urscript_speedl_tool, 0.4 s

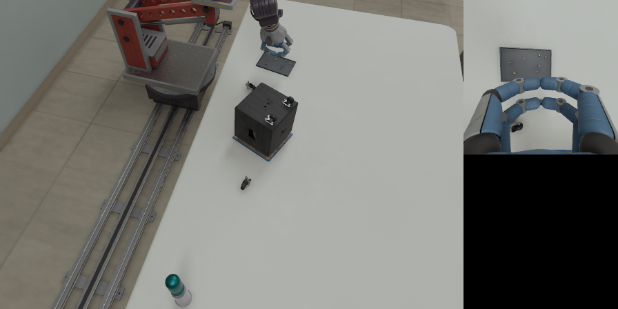R 184 886 1052, 31 93 21, 89 -20 -41, 0, tips 19 -7 130, 18 6 129, -18 9 131, -18 -9 131. Base. Camera 1001, 0 84 54, 100 0 0

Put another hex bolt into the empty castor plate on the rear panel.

speedl(in_tool([-0.064, 0.078, -0.096, -0.49, 0.09, 0.67]), a=5)
rq_move(255)
set_thumb([0.000, 0.000, 0.000])
set_index([0.000, 0.000, 0.000])
set_middle([0.000, 0.000, 0.000])
set_ring([0.000, 0.000, 0.000])
set_base([0.000, 0.000, 0.000])
